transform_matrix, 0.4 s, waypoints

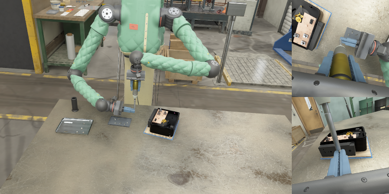R 643 6 99, 0 99 -12, 100 0 -1, 2. L 642 16 266, 0 0 -100, 0 -100 0, 34. Base. Camera 2036 102 1041, -86 -1 -51, -4 100 5
right matrix: 0.006 1.000 0.003 0.643 0.124 -0.004 0.992 0.006 0.992 -0.006 -0.124 0.099; gripper: 0.002
left matrix: 1.000 -0.005 -0.001 0.642 -0.005 -1.000 -0.002 0.016 -0.001 0.002 -1.000 0.266; gripper: 0.034
base: 0.000 0.000 0.000

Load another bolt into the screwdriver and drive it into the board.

right matrix: 0.000 1.000 0.004 0.644 0.115 -0.004 0.993 0.007 0.993 0.000 -0.115 0.108; gripper: 0.000
left matrix: 1.000 -0.004 0.001 0.643 -0.004 -1.000 -0.002 0.016 0.001 0.002 -1.000 0.265; gripper: 0.001
